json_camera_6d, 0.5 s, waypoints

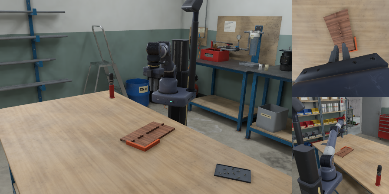R 42 -45 1454, -1 96 30, 79 18 -58, 14. Base. Camera 660, 0 -95 -30
{"arm": {"position": [0.042, -0.045, 1.454], "rotation": [0.609, -0.231, 0.758, 0.793, 0.184, -0.581], "gripper": 0.014}, "base": [0.000, 0.000, 0.000]}

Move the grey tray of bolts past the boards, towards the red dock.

{"arm": {"position": [0.042, 0.107, 1.502], "rotation": [0.610, -0.231, 0.758, 0.792, 0.184, -0.582], "gripper": 0.014}, "base": [0.000, 0.000, 0.000]}
